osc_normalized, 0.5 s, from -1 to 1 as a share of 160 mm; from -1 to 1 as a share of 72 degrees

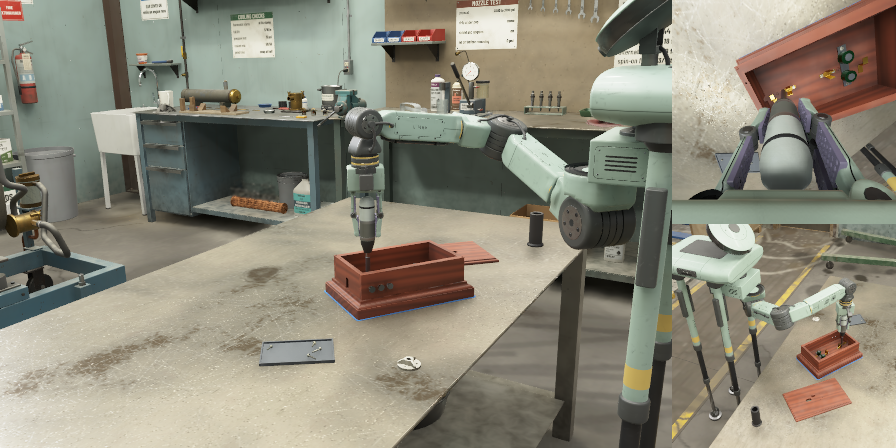R 718 76 942, -1 -1 -100, -82 -57 1, 35. Base. Camera -55 1309 1359, 55 -79 -27, -82 -57 -3

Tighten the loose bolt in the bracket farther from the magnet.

[-0.010, -0.013, 0.172, 0.000, 0.000, 0.000, 1.00, 0.000, 0.000, 0.000]
